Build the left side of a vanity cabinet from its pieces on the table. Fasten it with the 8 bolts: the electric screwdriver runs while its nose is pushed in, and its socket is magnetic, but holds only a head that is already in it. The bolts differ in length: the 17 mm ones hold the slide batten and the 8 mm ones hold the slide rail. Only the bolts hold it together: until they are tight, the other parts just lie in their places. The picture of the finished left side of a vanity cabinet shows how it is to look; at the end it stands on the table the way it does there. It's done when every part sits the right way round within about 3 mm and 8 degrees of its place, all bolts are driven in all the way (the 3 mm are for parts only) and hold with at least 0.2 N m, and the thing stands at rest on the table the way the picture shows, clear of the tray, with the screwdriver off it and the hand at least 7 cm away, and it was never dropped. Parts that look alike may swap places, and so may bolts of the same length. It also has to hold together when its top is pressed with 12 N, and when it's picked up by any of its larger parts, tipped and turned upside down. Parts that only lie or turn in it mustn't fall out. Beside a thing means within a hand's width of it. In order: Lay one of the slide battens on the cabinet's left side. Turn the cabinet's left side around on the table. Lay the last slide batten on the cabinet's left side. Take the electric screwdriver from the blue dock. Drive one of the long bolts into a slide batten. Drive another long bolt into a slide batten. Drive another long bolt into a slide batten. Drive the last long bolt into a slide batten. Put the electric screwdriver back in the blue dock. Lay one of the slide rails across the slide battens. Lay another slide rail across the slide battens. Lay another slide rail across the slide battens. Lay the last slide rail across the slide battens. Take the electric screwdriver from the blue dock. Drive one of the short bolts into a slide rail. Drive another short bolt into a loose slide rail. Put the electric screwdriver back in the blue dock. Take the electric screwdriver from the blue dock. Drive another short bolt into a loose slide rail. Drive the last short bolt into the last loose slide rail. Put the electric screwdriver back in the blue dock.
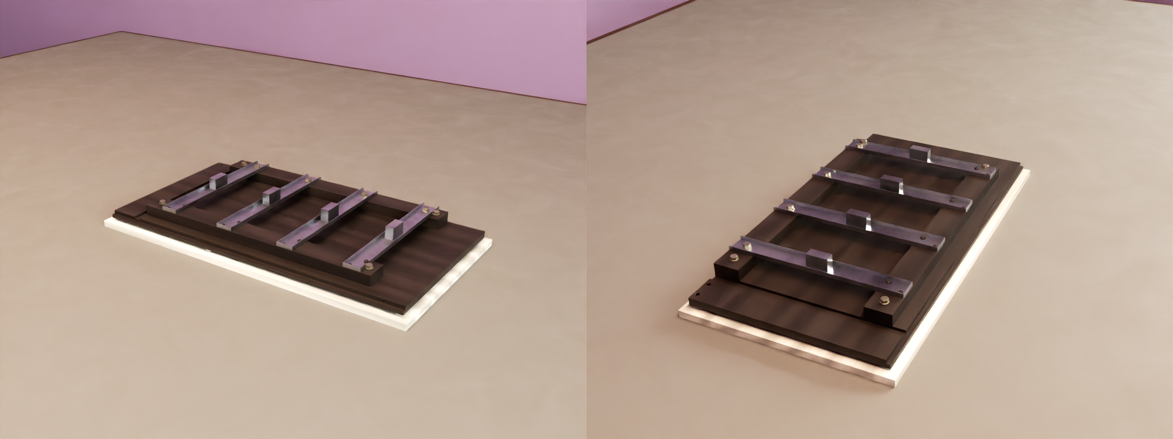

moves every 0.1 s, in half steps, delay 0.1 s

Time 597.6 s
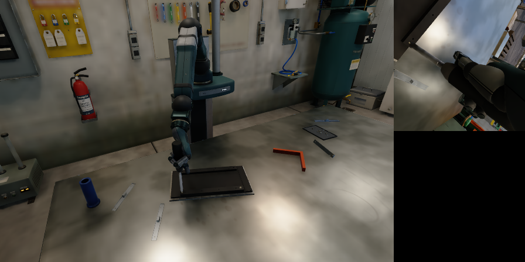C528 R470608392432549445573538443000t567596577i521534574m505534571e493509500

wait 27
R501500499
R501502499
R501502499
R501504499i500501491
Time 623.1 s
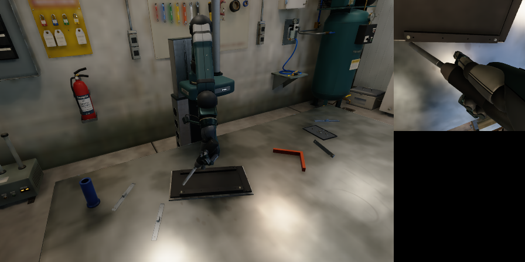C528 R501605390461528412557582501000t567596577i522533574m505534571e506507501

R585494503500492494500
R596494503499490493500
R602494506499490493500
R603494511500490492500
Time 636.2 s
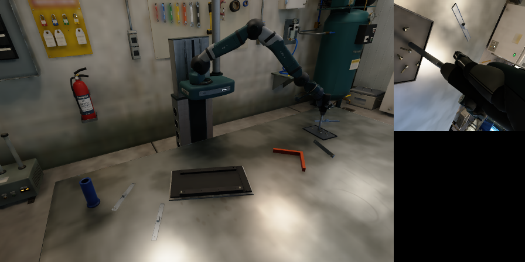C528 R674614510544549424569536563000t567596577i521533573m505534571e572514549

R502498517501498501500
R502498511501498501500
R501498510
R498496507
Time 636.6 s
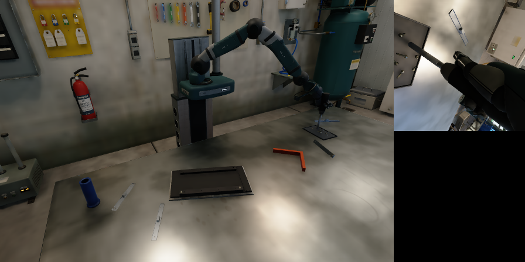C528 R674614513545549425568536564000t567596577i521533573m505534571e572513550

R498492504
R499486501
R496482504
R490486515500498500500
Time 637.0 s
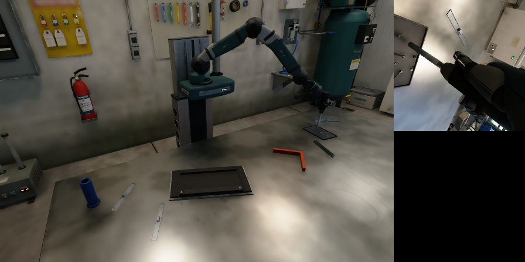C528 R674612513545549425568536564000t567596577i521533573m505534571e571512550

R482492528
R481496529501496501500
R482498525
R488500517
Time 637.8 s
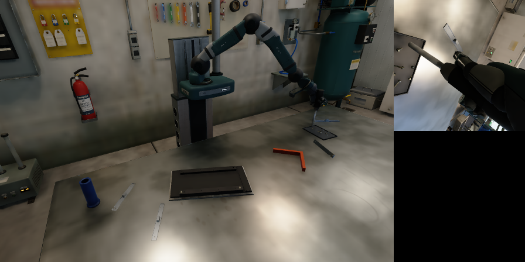C528 R670611519547549426566536566000t567596577i522533573m505534571e569508553

hold
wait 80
R503500492501502499500
R511500473501504499500
R517500457500506500500
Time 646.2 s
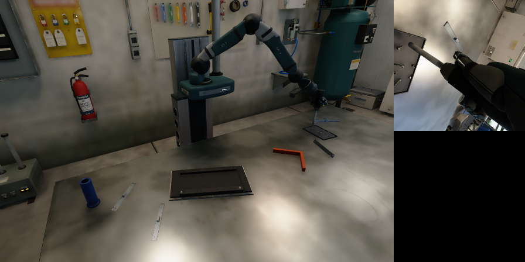C528 R671611515545548425568535564000t567596577i522533573m505534571e570509551

R523500446500508500500
R520504448
R515506464500504500500
R506506483
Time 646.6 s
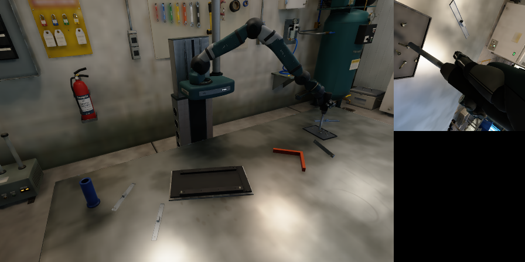C528 R675612506543548423570536561000t567596577i522533573m505534571e572514547

R502506496
R500506503503500500500
R500506503
R501502510i500501491
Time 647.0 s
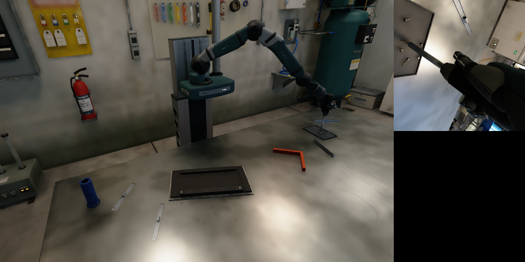C528 R675614505542548423571535561000t567596577i521533573m505534571e573515547

R501502518500496500500
R503500527
R505500531500496500500
R503498527500496500500
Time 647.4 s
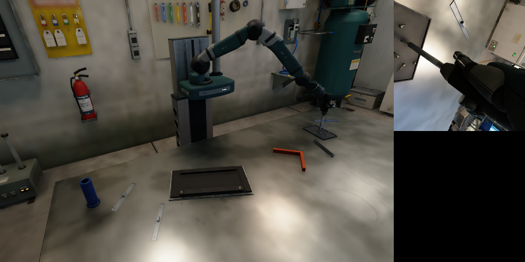C528 R676614510544549424569536563000t567596577i521533573m505534571e573515549

R502498520500496500500
R502498511
R503498509
R501498507
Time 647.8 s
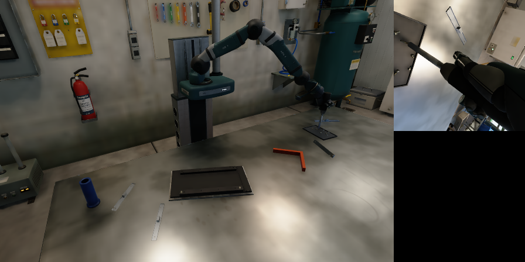C528 R676614513545548425568536564000t567596577i521533573m505534571e573514550

R501496504
R500490503
R500484500
R494484508500498500500
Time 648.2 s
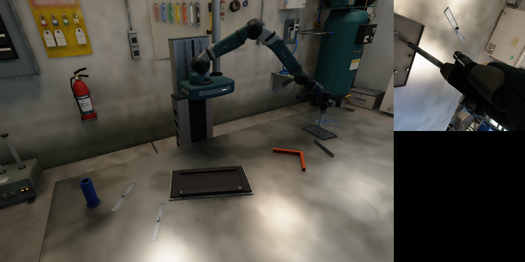C528 R676612513546548425568536564000t567596577i521533573m505534571e573513550

R487490521
R481496529
R479500528501496501500
R485500519
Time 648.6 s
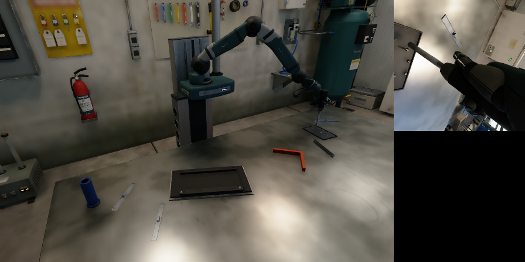C528 R673611518547548426567536566000t567596577i521533573m505534571e571510552

R493498510
hold
hold
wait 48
R504500499
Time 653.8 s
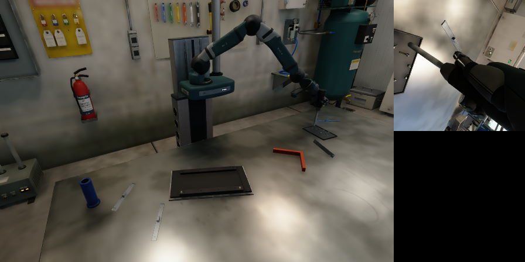C528 R672611519547548426566536566000t567596577i521533573m505534571e571509553

R516500488501502499500
R522500482
R519504488
R510508496
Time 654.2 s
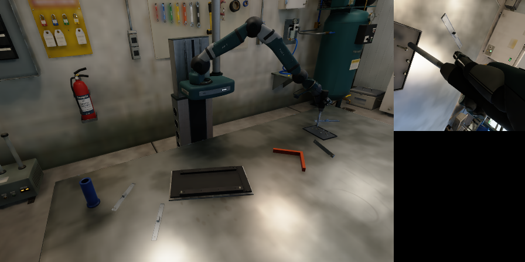C528 R676612516547548426567535565000t567596577i521533573m505534571e572512551

R501510501
R500506503
R499506501
R500504497
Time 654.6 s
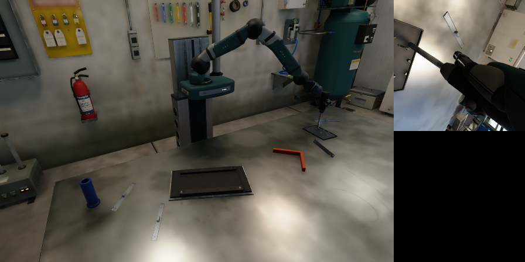C528 R676614516547548426567535565000t567596577i521533573m505534571e573514551

R500502489501502501500
R502498482
R501498477501504501500
R498498474501504499500
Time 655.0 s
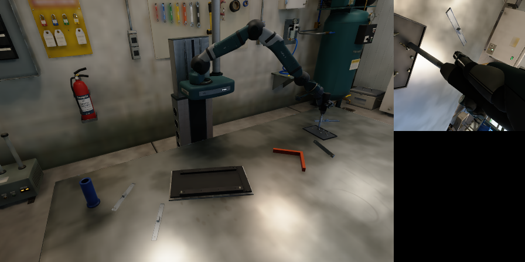C528 R676615511545549425568536564000t567596577i521533573m505534571e573515550

R492498474501504499500
R488498478500504500500
R482498481501504501500
R479498484
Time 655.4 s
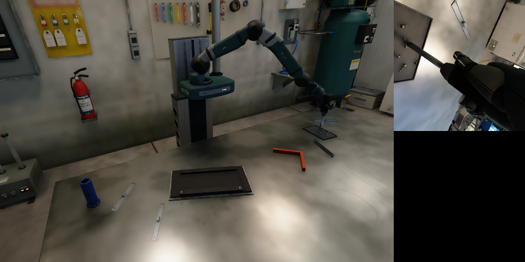C528 R674614507542548424571535562000t567596577i521533573m505534571e573515548

R479498487500504500500
R482500492
R487498495
R492498497501502501500
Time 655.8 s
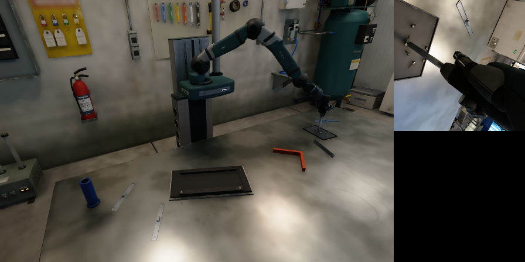C528 R670615505542548423571535560000t567596577i521533573m505534571e571513547

R494498497
R496496498
R497494500
R497488500
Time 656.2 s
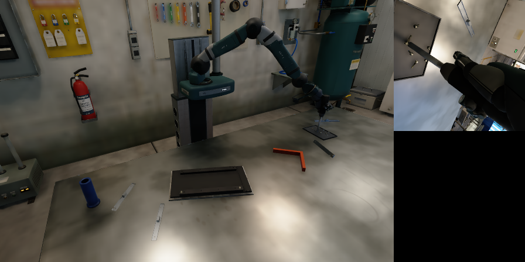C528 R670614504541548423572535560000t567596577i521533573m505534571e571512546

R499482501
R493480510
R479488522500498500500
R471496527500498500500
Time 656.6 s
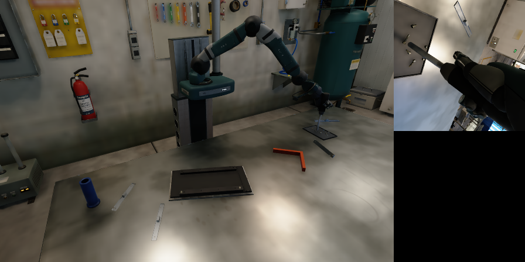C528 R667611507542548423571535561000t567596577i521533573m505534571e569509548

R468500527501498501500
R475500520501498501500
R487500512
R496500504
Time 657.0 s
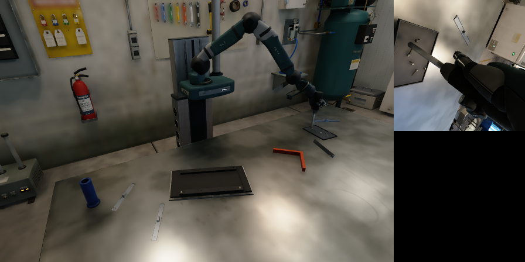C528 R663612511543548424570535562000t567596577i521533573m505534571e567506549

hold
hold
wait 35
R503498497
R512498483500502500500
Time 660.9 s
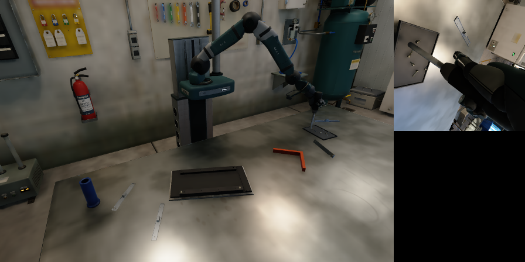C528 R663612510542548423571535561000t567596577i521533573m505534571e567506549

R519498471500504500500
R521500470
R516502479501504499500
R507504490501502499500
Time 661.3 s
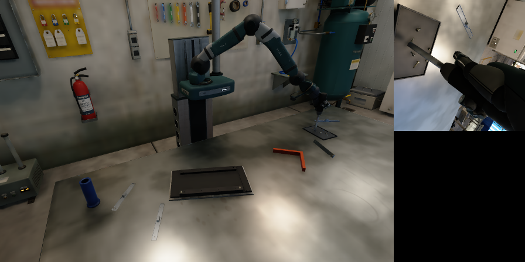C528 R667612504541548422572535560000t567596577i521533573m505534571e569510547

R501508499
R500508503
R503504506
R507502513501498501500
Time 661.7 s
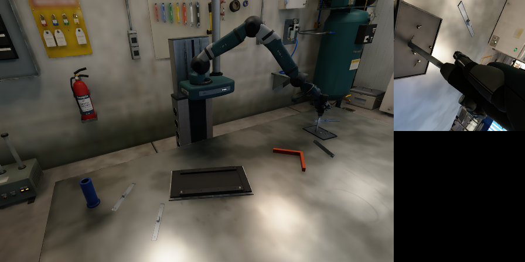C528 R668614504541548422572535560000t567596577i521533573m505534571e570511546

R509500522501496501500
R512498530500494500500
R514498533500494500500
R514498533500494500500
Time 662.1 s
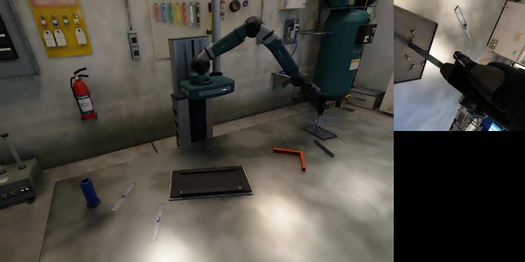C528 R670614509543548424570535562000t567596577i521533573m505534571e571511548

R513498532
R512500533503494500500
R512500533
R513500532500494500500
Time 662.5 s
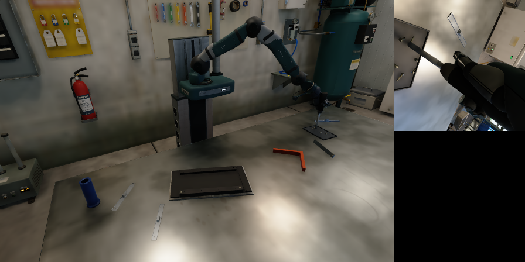C528 R673614516546548426568535565000t567596577i521533573m505534571e572512551

R513500529500494500500
R508502523
R501500513
R496500507
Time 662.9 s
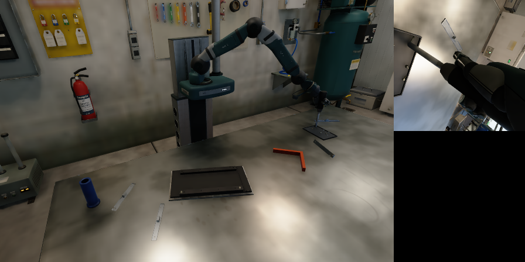C528 R675614519548548427566535566000t567595577i521533573m505534571e572512553

R494498505
R491498505
R493498507
R493498507
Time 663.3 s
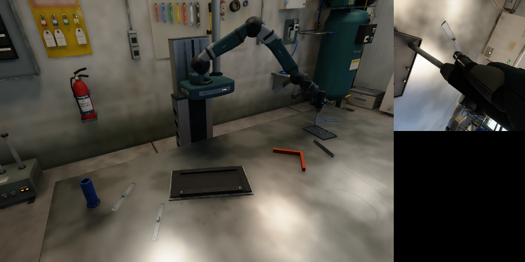C528 R673614520548548427566535566000t567595577i521533573m505534571e572511553

R493498507500498500500
R494500508
R495500510
R497500508
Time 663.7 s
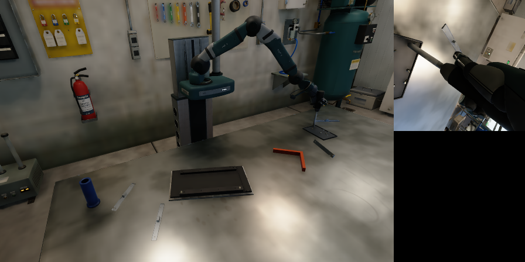C528 R672614522549548427566535567000t567595577i521533573m505534571e572510553

R497498508
hold
R498494504501500501500
R500486503
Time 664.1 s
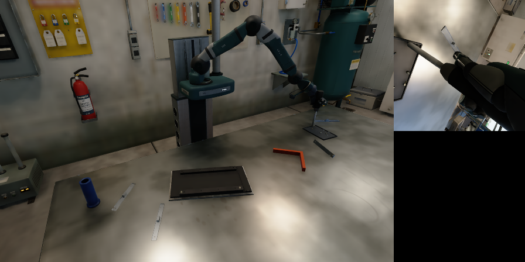C528 R672613522549548427565535567000t567595577i521533573m505534571e571510554

R496482507
R487486515501498501500
R479490522
R479494525501498499500
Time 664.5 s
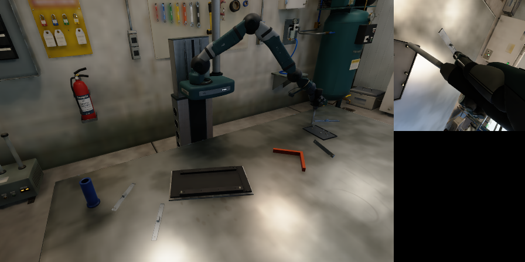C528 R669611525549548428564535568000t567595577i521533573m505534571e569507555

R481498521501498499500
R490498512
hold
R499500501
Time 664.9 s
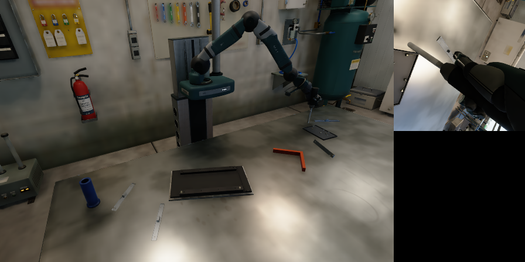C528 R667611527550548428564535568000t567595577i521533573m505534571e568505556

hold
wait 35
R500498500501500501500
R498500486510508502500i500501492m501503491
R493502466520520501500i500501493m501502492
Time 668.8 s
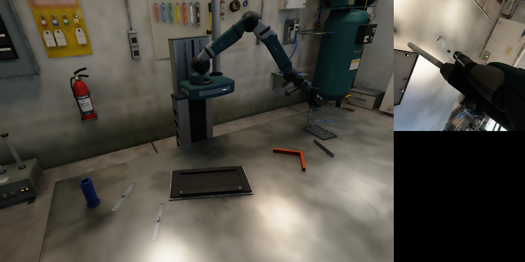C528 R667611527550549428565534568000t567595577i521533573m505534571e568505556

R486506447531534501500
R481508436540542501500i500501494m500502493
R473512433544548500500
R467514435544552500500
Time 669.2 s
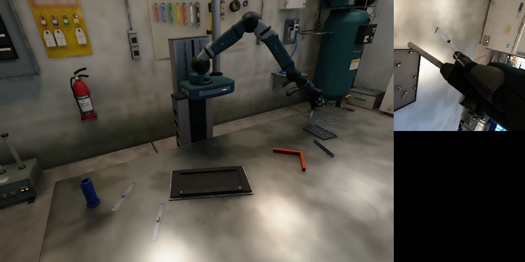C528 R663613516531565431581520556000t567595577i521533573m505533571e567506550

R463518439545552499500
R459522448544552497500
R455526457543552496500i500501494
R452532466543552496500
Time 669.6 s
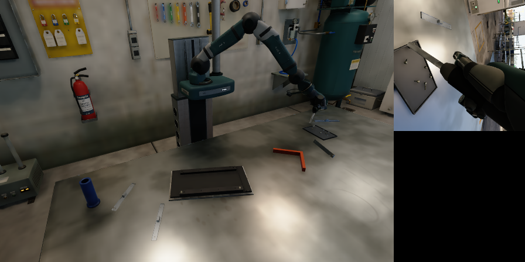C528 R654619504509585448597505525000t567595577i521533573m505534571e566507543

R448536480543554496500
R448540491543554496500
R446546501541554494500m501502493
R444552511540554496500
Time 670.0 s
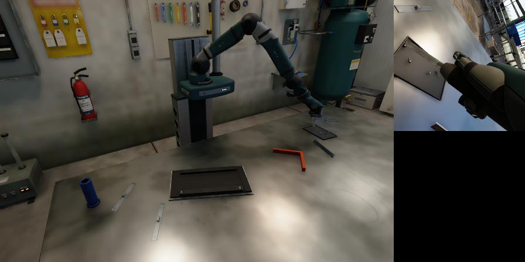C528 R643627502497597475599499487000t567595577i521533573m505534571e565508539

R447552522541554494500
R451548532540554496500
R456546541540552496500
R462542541535550497500
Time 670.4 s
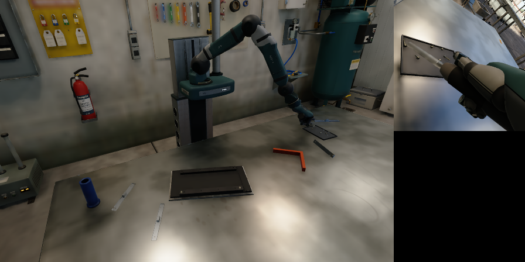C528 R633639508497600505587505451000t567595577i521533573m505534571e566510537

R472532534528540498500
R482518525520528498500
R492508515510514499500
hold
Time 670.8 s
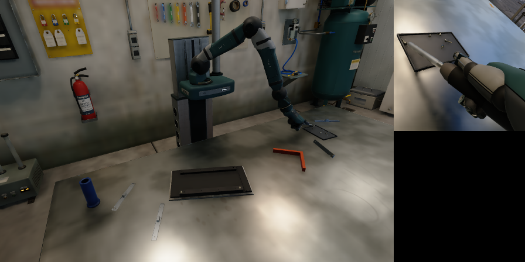C528 R628645516503597524571514431000t567595577i521533573m505534571e567512538

hold
R500498500500500500500
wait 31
R499500499500502497500
R497502497
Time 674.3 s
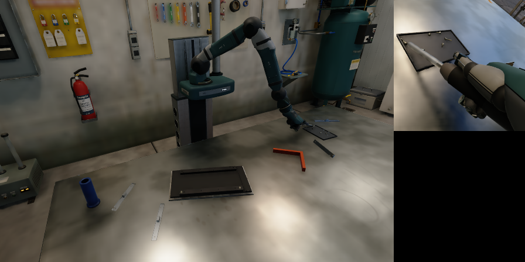C528 R628645516503597524571515431000t567595577i521533573m505534571e567512538

R499506499
R500506500
R500506500
R503504500
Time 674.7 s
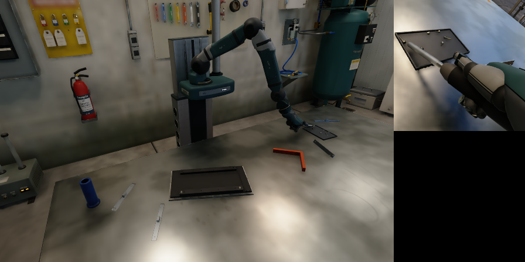C528 R628647515504597524571514431000t567595577i521533573m505534571e568513537

R503504500
R501502501
hold
R500500500
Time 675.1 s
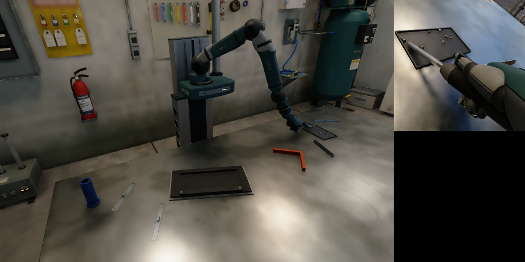C528 R628648516504597524571514431000t567595577i521533573m505534571e568514537

hold
R500500500
hold
hold
hold
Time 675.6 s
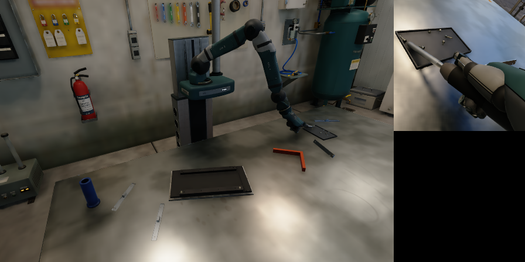C528 R628648516505597524571514431000t567595577i521533573m505534571e568514537

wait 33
R500498500499498501500
R500500506
R501500507
R504500504500498500500
